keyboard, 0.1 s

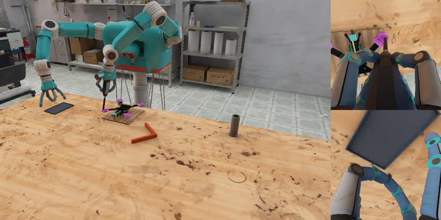R -668 566 1273, 14 98 -14, 81 -19 -56, 0, tips 0 -5 110, 75 0 122, 0 6 111, -75 0 122. L -324 461 1189, -24 96 11, -92 -19 -35, 27, tips 0 20 122, 20 0 121, 0 -20 122, -20 0 122. Base. Camera 635, 0 44 90, 100 0 0

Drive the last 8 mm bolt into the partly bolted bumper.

R> d5 r3 w1 k2 q7 L> d3 s1 i1 j2 x15
